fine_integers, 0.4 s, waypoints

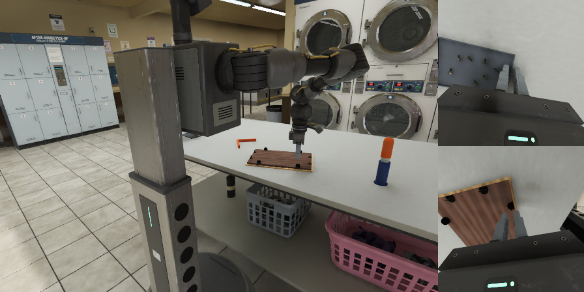R 483 -244 75, 0 1 -100, -94 -34 -1, 14. L 611 575 20, 33 -5 -94, -15 -99 0, 11. Base. Camera -520 -654 492, 70 63 -32, 66 -75 -5
48320,-24416,7526,-25707,17945,-5,1437,61063,57459,1960,30609,-2260,5332,1137,0,0,0

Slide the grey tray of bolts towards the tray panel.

48325,-24442,7514,-25718,17946,20,1437,61132,57397,1796,30607,-2268,5344,37,0,0,4
